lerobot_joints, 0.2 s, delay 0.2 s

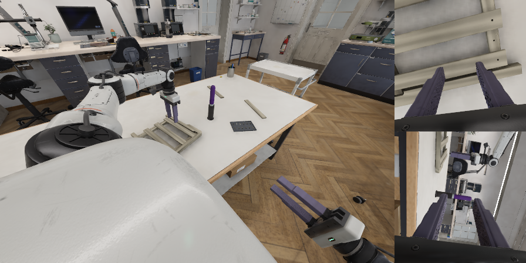R joints 80 26 -127 83 46 49 117, 451 82 899, 0 100 -1, 0 1 100, 46. L joints 60 81 -67 55 90 -82 -18, 370 693 836, -1 0 -100, -15 99 0, 56. Torso joints 340. Base. Head 55 42. Camera 118 69 1316, 43 61 -67, 82 -57 0
{"right_j1.pos": 80.0, "right_j2.pos": 26.0, "right_j3.pos": -127.0, "right_j4.pos": 82.9, "right_j5.pos": 45.8, "right_j6.pos": 48.6, "right_j7.pos": 117.5, "right_grip.pos": 36, "left_j1.pos": 60.3, "left_j2.pos": 80.6, "left_j3.pos": -67.3, "left_j4.pos": 55.4, "left_j5.pos": 89.7, "left_j6.pos": -82.2, "left_j7.pos": -17.6, "left_grip.pos": 44, "t1.pos": 339.8, "forward.pos": 0.0, "left.pos": 0.0, "turn_left.pos": 0.0, "pan.pos": 55.1, "tilt.pos": 42.0}

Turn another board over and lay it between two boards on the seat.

{"right_j1.pos": 80.1, "right_j2.pos": 26.2, "right_j3.pos": -127.0, "right_j4.pos": 83.2, "right_j5.pos": 45.8, "right_j6.pos": 48.5, "right_j7.pos": 117.3, "right_grip.pos": 36, "left_j1.pos": 60.3, "left_j2.pos": 80.8, "left_j3.pos": -67.3, "left_j4.pos": 55.7, "left_j5.pos": 89.8, "left_j6.pos": -82.1, "left_j7.pos": -17.7, "left_grip.pos": 44, "t1.pos": 339.8, "forward.pos": -7.9, "left.pos": 0.0, "turn_left.pos": 0.0, "pan.pos": 55.0, "tilt.pos": 42.0}
